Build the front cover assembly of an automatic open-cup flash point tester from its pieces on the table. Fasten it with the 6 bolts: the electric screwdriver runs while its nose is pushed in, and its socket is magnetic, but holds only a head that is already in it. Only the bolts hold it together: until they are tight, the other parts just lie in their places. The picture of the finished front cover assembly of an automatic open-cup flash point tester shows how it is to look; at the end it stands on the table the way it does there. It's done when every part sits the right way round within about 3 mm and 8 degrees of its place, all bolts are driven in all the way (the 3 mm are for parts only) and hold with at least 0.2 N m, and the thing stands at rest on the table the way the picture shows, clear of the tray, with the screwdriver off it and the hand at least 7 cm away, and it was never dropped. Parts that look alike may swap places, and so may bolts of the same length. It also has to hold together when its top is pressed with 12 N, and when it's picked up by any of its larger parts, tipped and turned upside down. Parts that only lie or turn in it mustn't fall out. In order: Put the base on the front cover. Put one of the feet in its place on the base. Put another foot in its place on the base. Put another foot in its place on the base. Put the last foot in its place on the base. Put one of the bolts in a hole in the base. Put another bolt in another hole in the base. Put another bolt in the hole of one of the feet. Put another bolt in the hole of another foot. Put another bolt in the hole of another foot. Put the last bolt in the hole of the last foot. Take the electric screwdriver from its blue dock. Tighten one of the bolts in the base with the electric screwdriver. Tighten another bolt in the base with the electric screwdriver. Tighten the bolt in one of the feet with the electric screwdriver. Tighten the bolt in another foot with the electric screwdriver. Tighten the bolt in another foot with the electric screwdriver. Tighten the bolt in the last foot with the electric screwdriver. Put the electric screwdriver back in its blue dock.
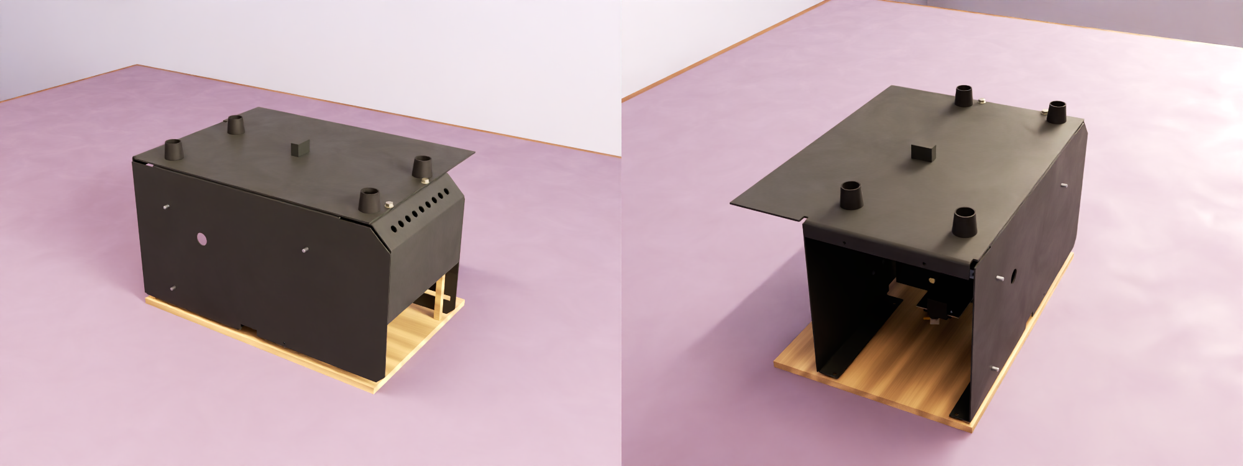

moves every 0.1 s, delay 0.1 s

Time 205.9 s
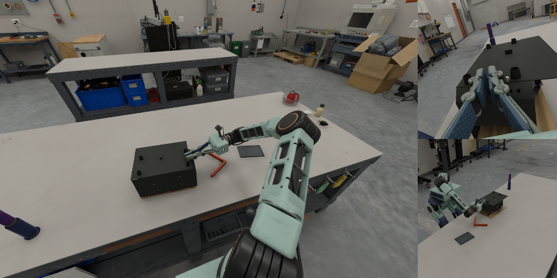C540 R478632375411509456456500590006e565571341

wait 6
R500496500
R500490500
R500480499499501498500
R500470498497502494500
R499471497494504487500
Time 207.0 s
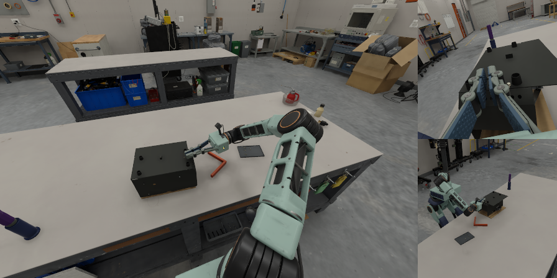C540 R478628375410509457457501590006e565567340

R499482497491506481500
R499493497490507477500
R500499498490507476500
R500501498490508476500
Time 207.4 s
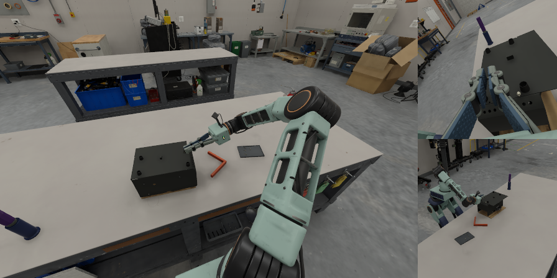C540 R477619374412528462468522592006e560547332

R500501497490510476500
R499501497491511477500
R500500498491512477500
R500500499492514477500
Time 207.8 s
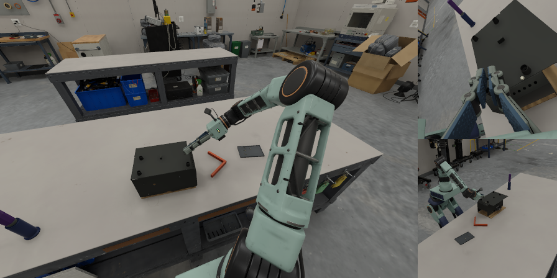C540 R477620373422555469497545589006e546528323

R500500498493515478500
R500500498494516479500
R500500498495517479500
R500501498495517480500
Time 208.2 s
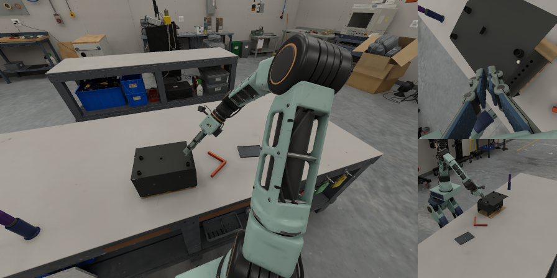C540 R478620372436573478529550581006e537520316

R500501498496518480500
R500501498498519481500
R499500497499521481500
R500500498500521482500
